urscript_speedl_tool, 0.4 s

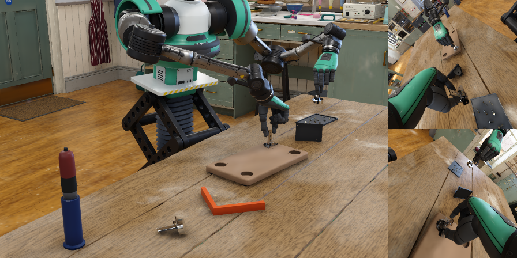R 237 523 1589, 1 100 -1, 69 0 73, 15, tips 15 26 124, 15 69 126, 6 43 73, -10 41 65, -22 40 58. L 447 453 1836, 0 100 0, 48 0 88, 3, tips 15 -34 124, 16 -60 125, 7 -44 66, -10 -42 58, -22 -41 53. Base. Camera 594, 0 31 95, 100 1 0

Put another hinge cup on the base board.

speedl(in_tool([-0.004, -0.001, -0.133, 0.00, 0.00, 0.00]), a=5) # right
rq_move(214) # right
set_thumb([0.000, 0.000, 0.000]) # right
set_index([0.000, 0.000, 0.000]) # right
set_middle([0.000, 0.000, 0.000]) # right
set_ring([0.000, 0.000, 0.002]) # right
set_little([0.001, -0.003, 0.003]) # right
speedl(in_tool([0.000, 0.000, 0.000, 0.00, 0.00, 0.00]), a=5) # left
rq_move(255) # left
set_thumb([0.000, 0.000, 0.000]) # left
set_index([0.000, 0.000, 0.000]) # left
set_middle([0.000, 0.000, 0.000]) # left
set_ring([0.000, 0.000, 0.000]) # left
set_little([0.000, 0.000, 0.000]) # left
set_base([0.000, 0.000, 0.000])
